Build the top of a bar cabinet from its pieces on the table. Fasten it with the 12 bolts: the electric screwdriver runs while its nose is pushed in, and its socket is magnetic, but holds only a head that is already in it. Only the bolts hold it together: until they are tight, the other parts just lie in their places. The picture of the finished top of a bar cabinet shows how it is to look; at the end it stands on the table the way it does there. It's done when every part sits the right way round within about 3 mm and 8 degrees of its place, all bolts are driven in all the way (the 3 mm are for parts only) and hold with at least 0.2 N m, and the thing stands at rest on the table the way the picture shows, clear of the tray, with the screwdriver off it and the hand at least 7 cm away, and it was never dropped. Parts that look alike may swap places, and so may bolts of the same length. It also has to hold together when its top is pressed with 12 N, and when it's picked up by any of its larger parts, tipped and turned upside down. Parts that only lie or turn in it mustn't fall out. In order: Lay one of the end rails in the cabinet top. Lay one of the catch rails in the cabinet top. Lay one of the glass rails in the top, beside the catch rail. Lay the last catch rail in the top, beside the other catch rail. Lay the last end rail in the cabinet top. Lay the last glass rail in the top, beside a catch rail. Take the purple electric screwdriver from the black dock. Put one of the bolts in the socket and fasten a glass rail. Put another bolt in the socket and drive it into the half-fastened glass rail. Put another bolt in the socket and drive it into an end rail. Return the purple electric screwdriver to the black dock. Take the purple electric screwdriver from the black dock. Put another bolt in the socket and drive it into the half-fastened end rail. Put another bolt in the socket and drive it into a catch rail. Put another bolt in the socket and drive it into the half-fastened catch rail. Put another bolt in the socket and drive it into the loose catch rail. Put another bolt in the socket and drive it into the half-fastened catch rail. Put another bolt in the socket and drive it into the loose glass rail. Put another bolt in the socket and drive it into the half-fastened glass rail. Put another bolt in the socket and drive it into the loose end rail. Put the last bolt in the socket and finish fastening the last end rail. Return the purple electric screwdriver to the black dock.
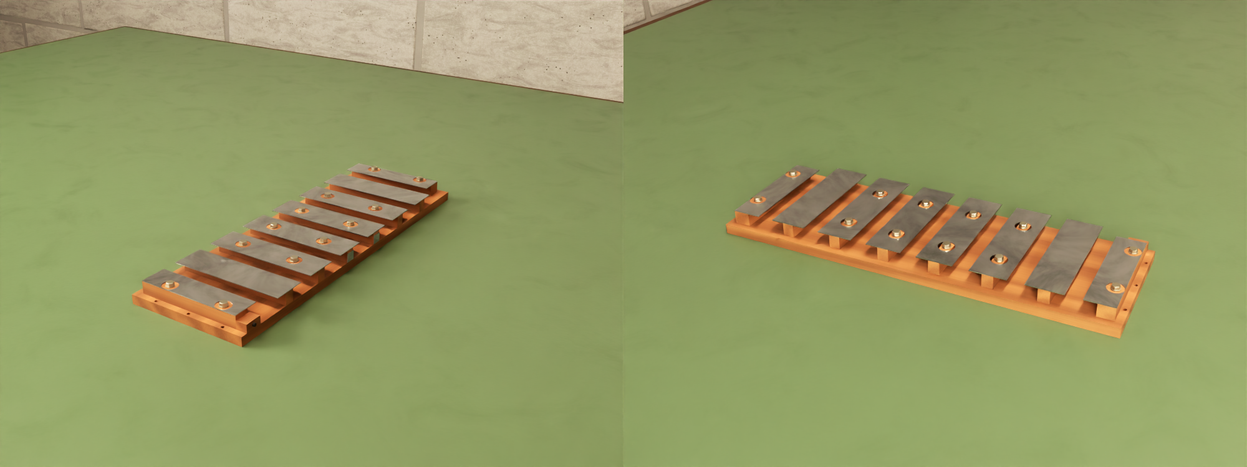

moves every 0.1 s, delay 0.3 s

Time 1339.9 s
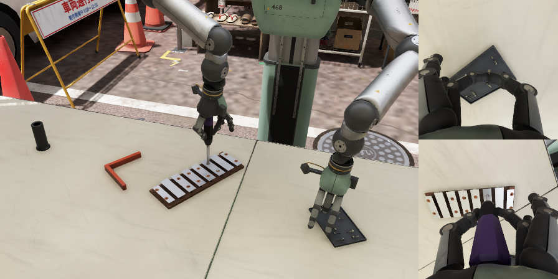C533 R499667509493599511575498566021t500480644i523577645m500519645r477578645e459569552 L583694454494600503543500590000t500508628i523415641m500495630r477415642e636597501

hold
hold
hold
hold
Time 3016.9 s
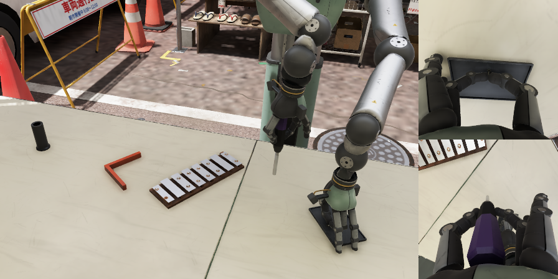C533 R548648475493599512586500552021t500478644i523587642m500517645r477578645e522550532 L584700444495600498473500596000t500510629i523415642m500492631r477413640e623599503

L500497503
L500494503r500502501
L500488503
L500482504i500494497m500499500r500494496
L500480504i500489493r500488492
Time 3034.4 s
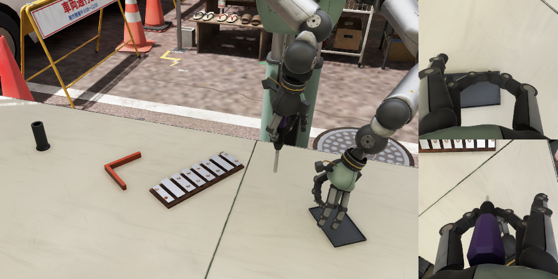C533 R548644474492599511568498573021t500478644i523587642m500517645r477578645e523546533 L571686455443582498486492599000t500508628i523422645m500495630r477423645e660605510

R497498500501489499500 L467498530494502542500m500505497
R498501501500492499500 L471500526495501537500
R498504501 L477502522496501529500
R498505501500499500500 L484503515497500520500
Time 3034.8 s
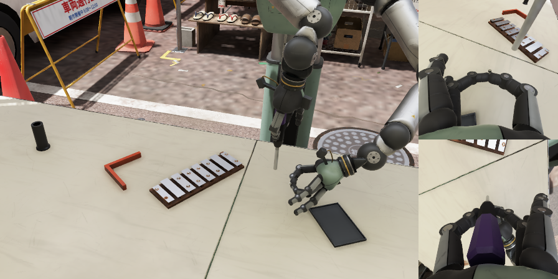C533 R547643474492599511551495586021t500478644i523587642m500517645r477578645e523545533 L554683467405532499497495600000t500508628i523422645m500495630r477423645e665624525

R498504502e502511497 L491502509498499511500
R499503502 L496501505
L499499502500500501500
hold
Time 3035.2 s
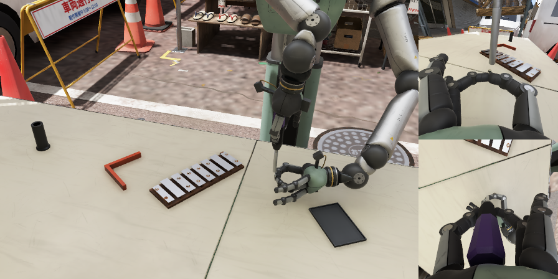C533 R546645473491599511548495588021t500478644i523587642m500517645r477578645e523547532 L547683474400501498498500600000t500508628i523422645m500495630r477423645e656634531

hold
hold
hold
hold
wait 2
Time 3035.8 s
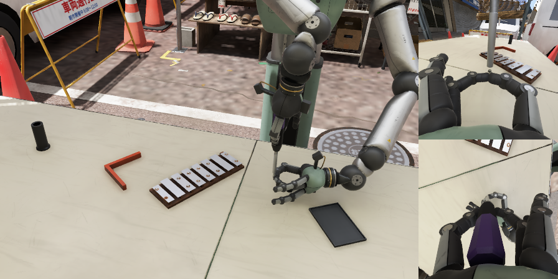C533 R546646473491599511548495588021t500478644i523587642m500517645r477578645e523548532 L547683474400500498498500600000t500508628i523422645m500495630r477423645e656635531

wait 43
R500500503499505500500
R500501504499511501500
R500502503500509501500
R500503502
R500502503
hold
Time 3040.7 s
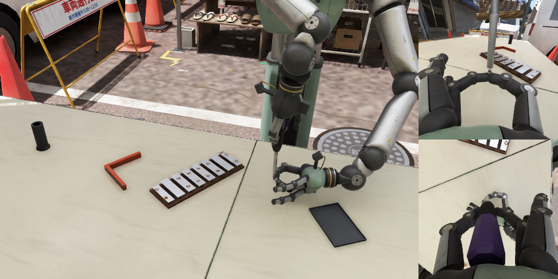C533 R546646474492599511556496582021t500478644i523587642m500517645r477578645e522550532 L546683474400500498498500600000t500508628i523422645m500495630r477423645e656635531

R499499502
hold
hold
hold
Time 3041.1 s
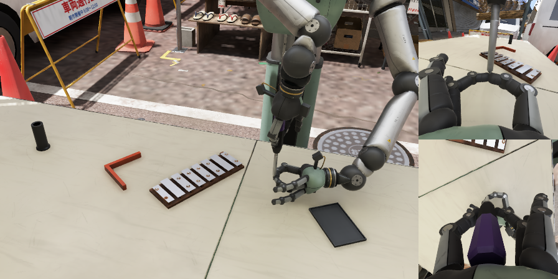C533 R547648474492599511557496582021t500478644i523587642m500517645r477578645e523550532 L547683474400500498498500600000t500508628i523422645m500495630r477423645e656635531

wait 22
R499498502
R499496502
R499495502
L500499502
hold
hold
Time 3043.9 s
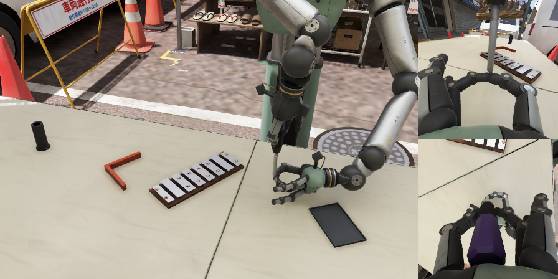C533 R547647474492599511557496582021t500478644i523587642m500517645r477578645e523550532 L546683474400500498498500600000t500508628i523422645m500495630r477423645e656635531

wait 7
R499498502
R498497502
R499496502499502500500
R500496502499504500500
R501497503500506501500
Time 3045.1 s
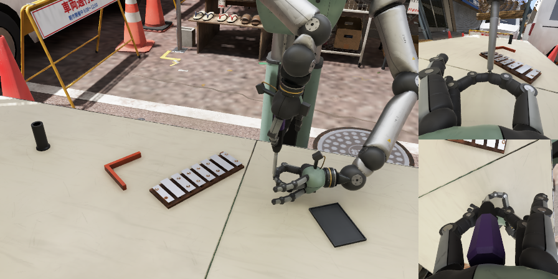C533 R546647474492599511557496582021t500478644i523587642m500517645r477578645e523550532 L547683474400500498498500600000t500508628i523422645m500495630r477423645e656635531

R501499503500508501500
R501500503499507501500
hold
R499498502500501500500
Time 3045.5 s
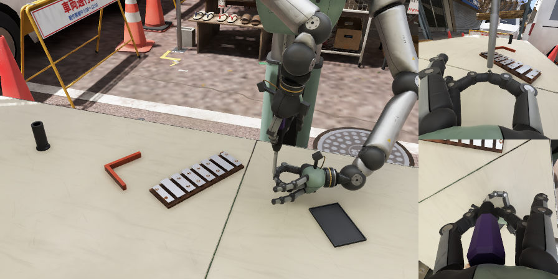C533 R547646474491599511563497578021t500478644i523587642m500517645r477578645e522550532 L547683474400500498498500600000t500508628i523422645m500495630r477423645e656635531

hold
hold
hold
hold
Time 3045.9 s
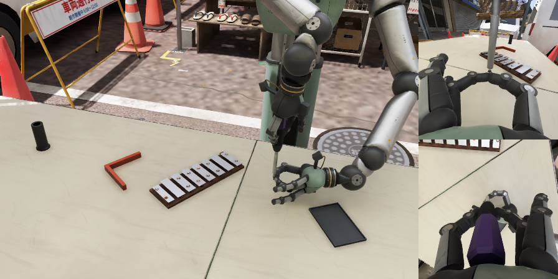C533 R547646474492599511567497574021t500478644i523587642m500517645r477578645e523550532 L547683474400500498498500600000t500508628i523422645m500495630r477423645e656635531

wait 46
R499499502
R499500502
R499501502
R499502503500499500500
R499502503
hold
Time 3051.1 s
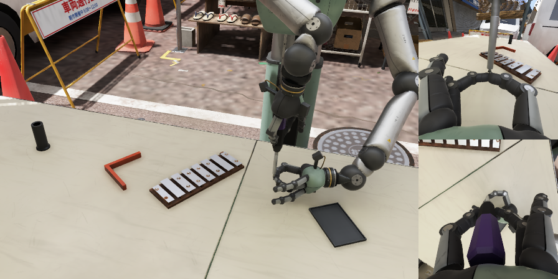C533 R547647474492599511567497574021t500478644i523587642m500517645r477578645e523551532 L547683474400500498498500600000t500508628i523422645m500495630r477423645e656635531

hold
hold
hold
hold
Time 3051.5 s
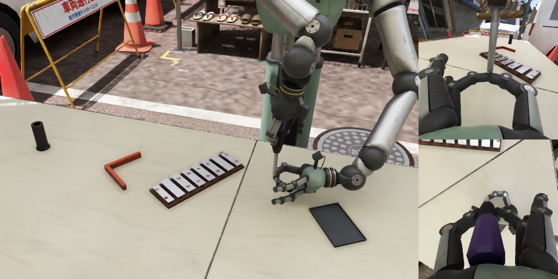C533 R547648474491599511566497575021t500478644i523587642m500517645r477578645e522551531 L547683474400500498498500600000t500508628i523422645m500495630r477423645e656635531

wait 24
R499499502
hold
hold
hold
R500498502
R500497502
hold
hold
hold
hold
hold
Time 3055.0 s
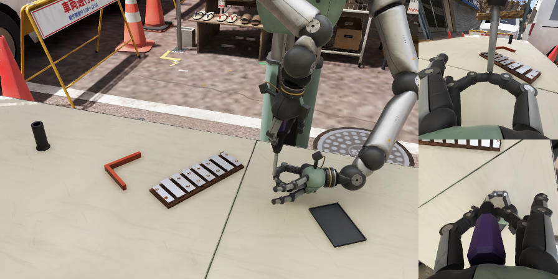C533 R547648474491599511566497575021t500478644i523587642m500517645r477578645e523551531 L547683474400500498498500600000t500508628i523422645m500495630r477423645e656635531

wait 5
R499497502
R499496502
R500495502
R500494502
R500493502
R500493502
hold
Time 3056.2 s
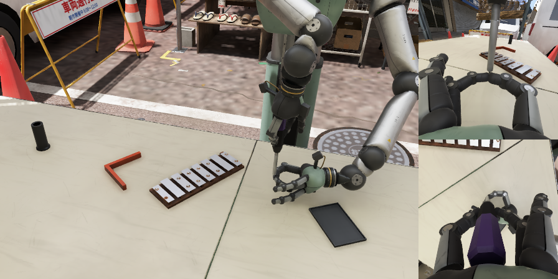C533 R547647474491599511566497575021t500478644i523587642m500517645r477578645e523551532 L547683474400500498498500600000t500508628i523422645m500495630r477423645e656635531

hold
R499498502
R499498502
hold
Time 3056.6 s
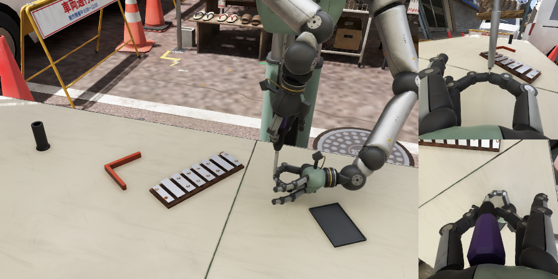C533 R547646474491599511566497575021t500478644i523587642m500517645r477578645e523550532 L547683474400500498498500600000t500508628i523422645m500495630r477423645e656635531

hold
hold
hold
hold
hold
hold
hold
hold
hold
hold
hold
hold
hold
hold
hold
Lm500506496
hold
hold
hold
hold
hold
hold
hold
hold
hold
hold
hold
hold
hold
hold
hold
hold
hold
hold
hold
hold
hold
Lt500497499
hold
hold
hold
hold
hold
hold
hold
hold
hold
hold
hold
hold
hold
hold
hold
hold
hold
hold
hold
hold
hold
hold
hold
hold
hold
hold
hold
hold
hold
Lm500507495
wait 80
Lt500498499
hold
hold
R499497502
hold
R499496503
